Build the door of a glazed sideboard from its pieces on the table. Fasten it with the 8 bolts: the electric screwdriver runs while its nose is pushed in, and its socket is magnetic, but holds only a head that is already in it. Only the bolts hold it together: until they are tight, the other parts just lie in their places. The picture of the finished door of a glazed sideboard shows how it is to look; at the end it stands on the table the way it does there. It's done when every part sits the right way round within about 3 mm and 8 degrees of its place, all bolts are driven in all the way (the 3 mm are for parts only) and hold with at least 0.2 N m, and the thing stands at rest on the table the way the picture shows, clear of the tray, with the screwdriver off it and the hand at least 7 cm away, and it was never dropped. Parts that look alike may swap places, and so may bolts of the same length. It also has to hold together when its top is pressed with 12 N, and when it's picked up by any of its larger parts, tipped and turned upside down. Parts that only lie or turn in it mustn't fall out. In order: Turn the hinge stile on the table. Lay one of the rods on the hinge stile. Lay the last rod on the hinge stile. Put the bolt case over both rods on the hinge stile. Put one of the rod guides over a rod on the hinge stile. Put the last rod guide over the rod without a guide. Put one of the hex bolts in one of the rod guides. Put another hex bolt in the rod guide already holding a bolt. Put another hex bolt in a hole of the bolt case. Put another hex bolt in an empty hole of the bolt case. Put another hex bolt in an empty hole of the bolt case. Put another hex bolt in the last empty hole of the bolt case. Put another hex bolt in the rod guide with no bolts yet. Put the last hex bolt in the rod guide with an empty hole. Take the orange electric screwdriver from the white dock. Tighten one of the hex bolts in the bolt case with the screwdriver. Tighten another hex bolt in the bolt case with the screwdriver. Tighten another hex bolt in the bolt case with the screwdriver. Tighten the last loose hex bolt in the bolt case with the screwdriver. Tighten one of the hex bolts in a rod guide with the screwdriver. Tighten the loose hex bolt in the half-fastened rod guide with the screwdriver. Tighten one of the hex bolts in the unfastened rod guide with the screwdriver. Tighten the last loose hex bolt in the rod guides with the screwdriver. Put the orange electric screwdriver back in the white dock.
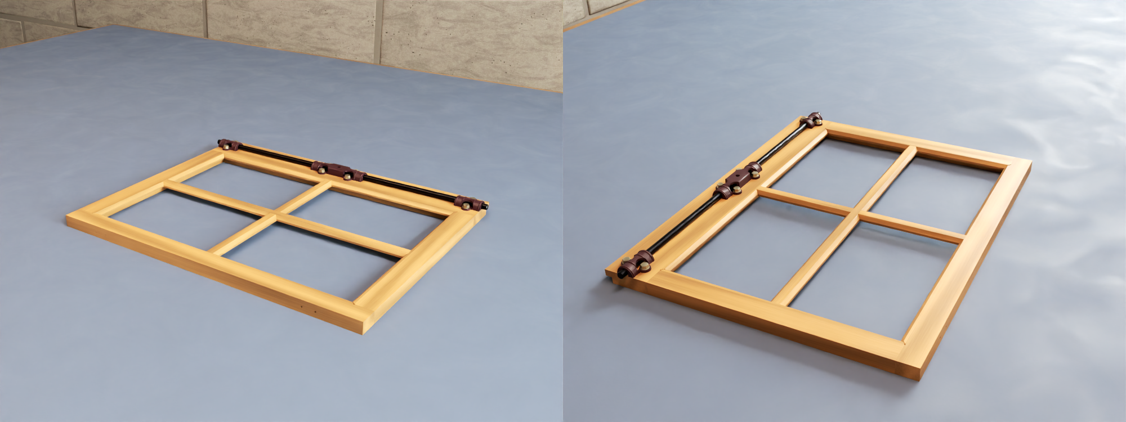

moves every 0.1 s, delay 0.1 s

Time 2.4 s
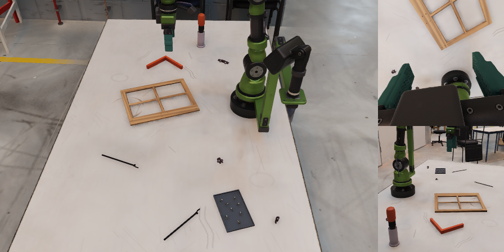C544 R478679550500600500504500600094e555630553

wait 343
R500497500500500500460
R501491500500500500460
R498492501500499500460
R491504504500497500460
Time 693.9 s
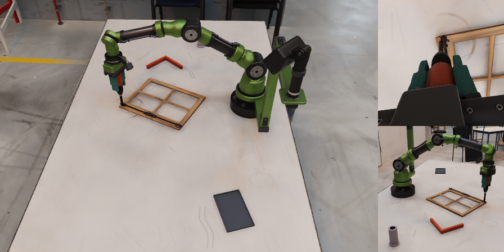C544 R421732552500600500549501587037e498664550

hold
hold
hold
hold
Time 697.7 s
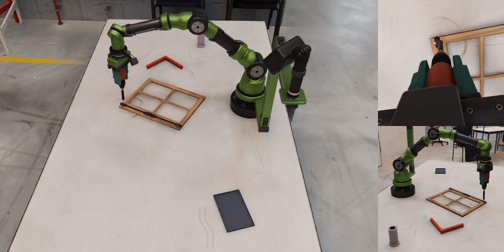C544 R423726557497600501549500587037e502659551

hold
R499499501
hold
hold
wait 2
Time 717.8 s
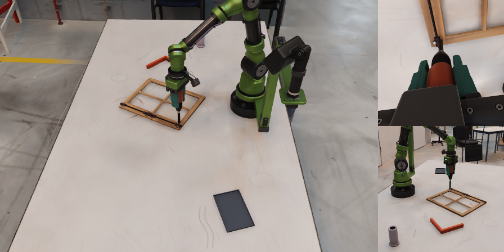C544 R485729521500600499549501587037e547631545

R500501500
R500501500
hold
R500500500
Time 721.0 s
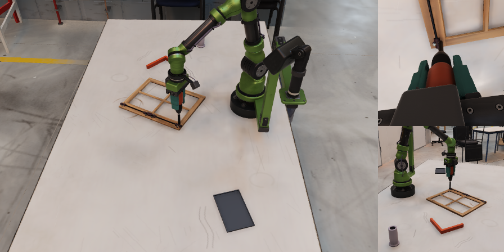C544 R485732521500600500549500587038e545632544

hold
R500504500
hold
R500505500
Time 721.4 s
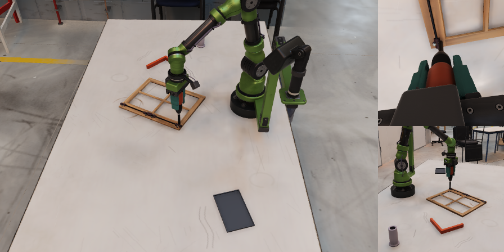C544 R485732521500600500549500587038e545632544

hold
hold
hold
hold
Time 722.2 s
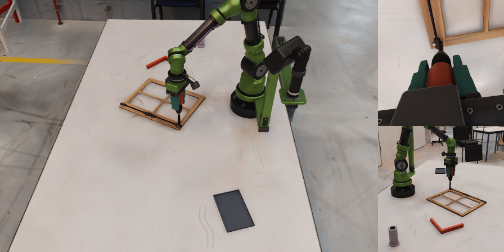C544 R485732521500600500549500587037e545632544

Re496500505
hold
hold
hold
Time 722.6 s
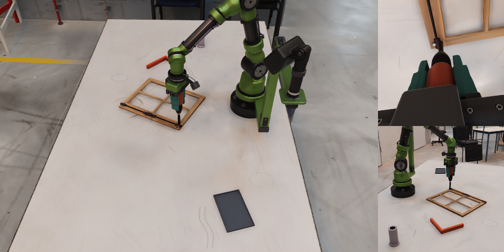C544 R485732521500600500549500587037e545632546

hold
hold
hold
hold
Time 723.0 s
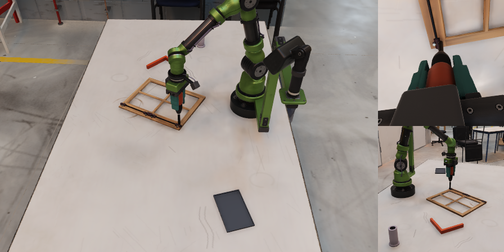C544 R485732521500600500549500587037e545632546

hold
hold
hold
hold
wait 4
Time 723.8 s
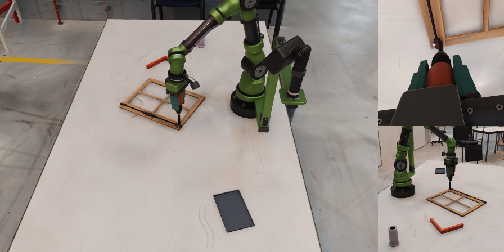C544 R485732521500600500549500587037e545632546

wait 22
R500501500500500500500
R499498501499500499500
R495498503497500495500
R491500505495500491500
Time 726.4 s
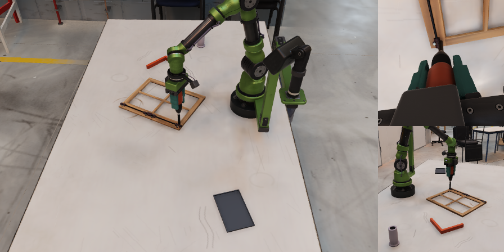C544 R484731522504600498549500587037e543632546

R489500505494500490500
R490501505494500490500
R490501505494500490500
R490502505494500490500
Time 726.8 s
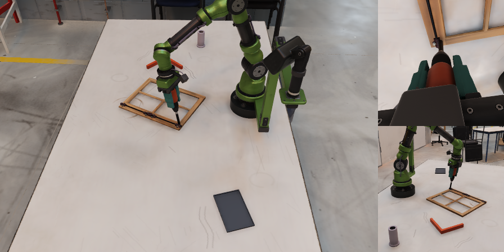C544 R480732524520597488549500587037e533636545

R490502505495501490500
R491502505495501491500
R492501505495500492500
R493500504496500493500
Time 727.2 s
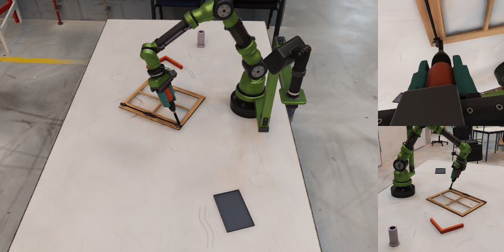C544 R476733526534592481549500587037e523641546

R494497503497500495500
R497494501498500497500
R500491498500500501500
R503489495503500505500
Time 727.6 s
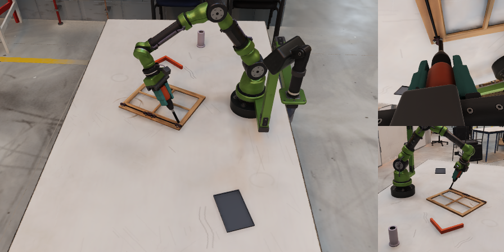C544 R474731526538590478549500587037e520642547

R506489489507500513500
R509490484511500519500
R511492483511500520500
R511494485510500518500
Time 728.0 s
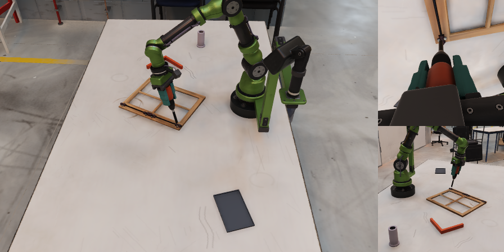C544 R478727520515599491549500587038e536635545

R508496488507500514500
R504498491505500509500
hold
R501499499501500501500
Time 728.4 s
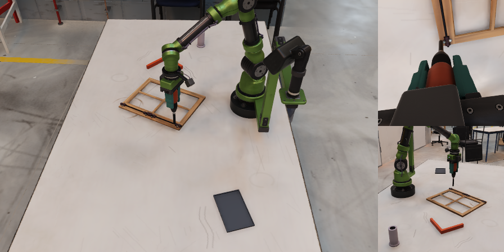C544 R480726517500600499549500587038e543632544

hold
hold
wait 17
R501500500
R504503501
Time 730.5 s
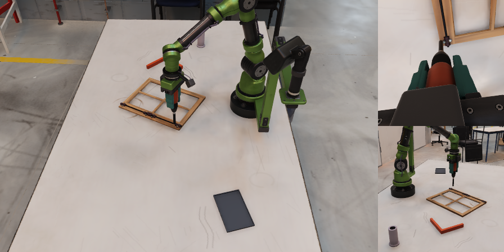C544 R480726517500600500549500587037e543632544

R507505502
R505506502
R503505501
hold
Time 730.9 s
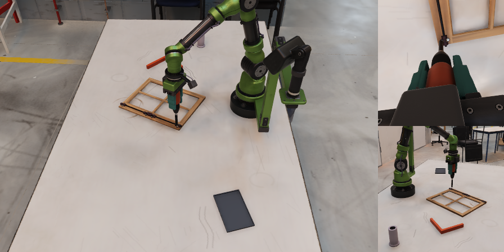C544 R482729517500600500549500587037e544632545

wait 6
R500500500
R500501500
R500501500
R500501500
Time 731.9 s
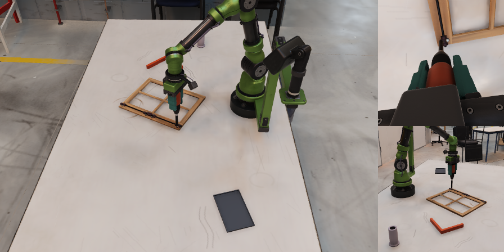C544 R483730517500600500549500587037e544632545

R500501500
R500502500
hold
R500503500
hold
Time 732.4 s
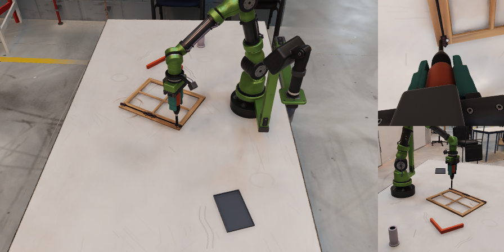C544 R483730517500600500549500587037e543632544

hold
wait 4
R500503500
R500504500
R500506500
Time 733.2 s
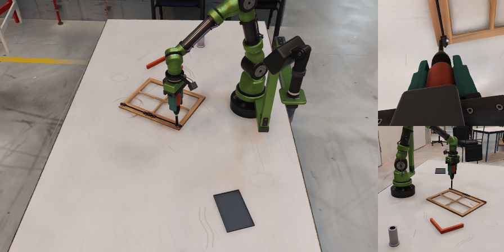C544 R483730517500600500549500587037e543632544

R500506500
R501506500
R501507500
hold
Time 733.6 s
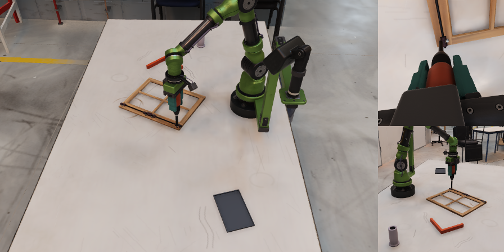C544 R483731517500600500549500587037e543632544

R500506501
hold
hold
R500505500
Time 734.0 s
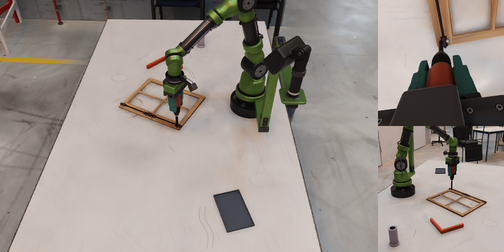C544 R483732517500600499549500587037e543632544

hold
R500506500
hold
hold
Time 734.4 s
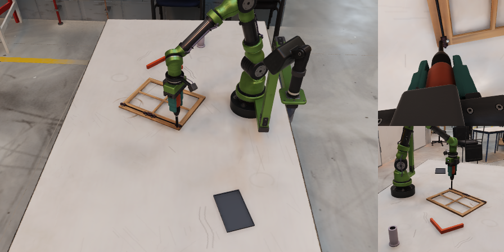C544 R483732517500600500549500587037e543633544

hold
hold
hold
hold
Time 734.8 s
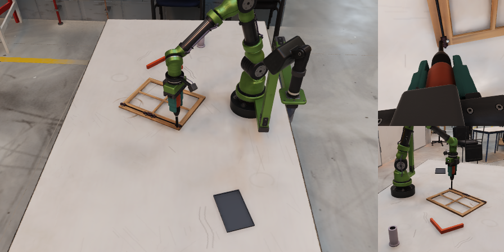C544 R483732517500600500549500587037e542633544

hold
hold
hold
R500505501
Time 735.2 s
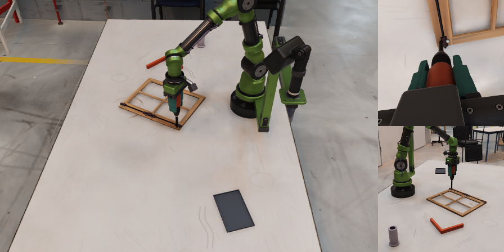C544 R483732517500600500549500587037e542633544

R500506501
hold
hold
R500506500
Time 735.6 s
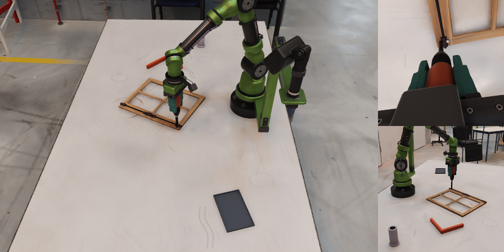C544 R483732517500600499549500587037e542633544

hold
hold
R500506501
hold
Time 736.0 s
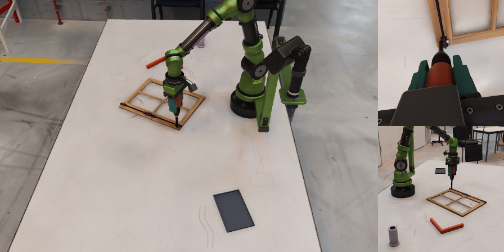C544 R483732517500600500549500587037e542633544

hold
hold
hold
hold
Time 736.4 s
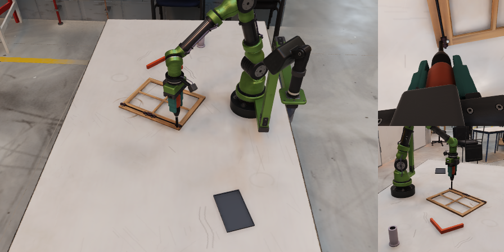C544 R483732517500600499549500587037e542633544

hold
hold
hold
hold
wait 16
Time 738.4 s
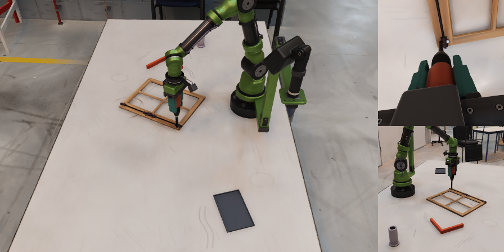C544 R483732517500600499549500587037e542633544

hold
hold
hold
hold
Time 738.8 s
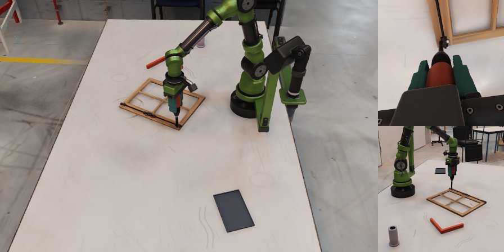C544 R483732517500600499549500587037e542633544

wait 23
R499502500500500500500
R498499500499500499500
R495498502497500496500
R492500504495500493500
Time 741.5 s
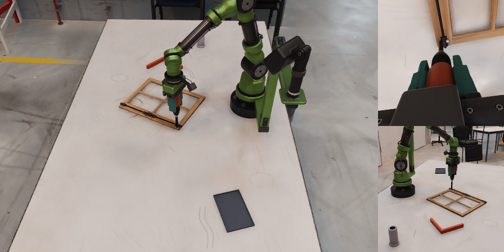C544 R482731518504600498549500587037e541633544

R490502505494500491500
R490502505493500490500e476509504
R489503506493500489500
R489503506493500489500
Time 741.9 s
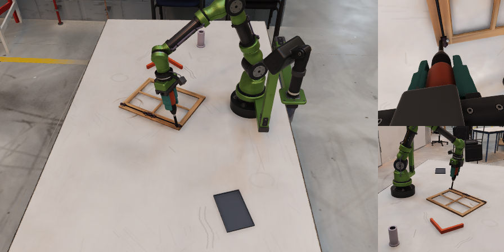C544 R477732520520597488549500587038e530637545

R490504506494501490500
R491504506494501491500
R492503506495500492500
R493501504496500493500
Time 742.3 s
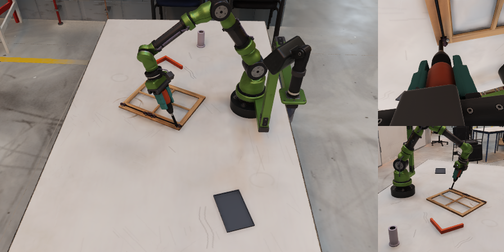C544 R474733523535591479549501587038e520642547

R495496503498500495500
R497491502499500497500
R498484501
R497477502500501500500
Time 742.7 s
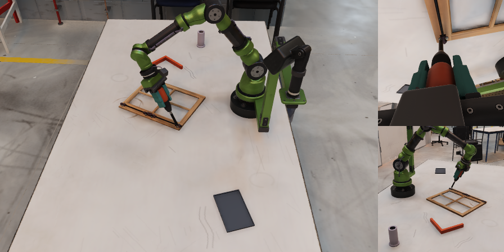C544 R472730524540589477549501587038e518644548

R493470509501503502500
R488467519502506503500
R483472531502509504500
R479480540503510504500
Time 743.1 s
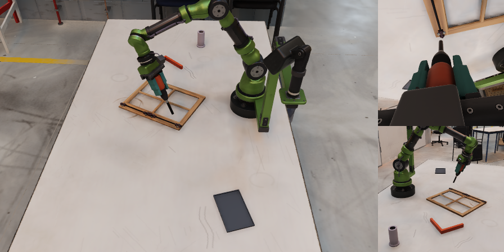C544 R467717532534591476557501582037e522641551

R478486543503510504500
R480489544504511504500
R483490547504512505500
R487490549505513505500
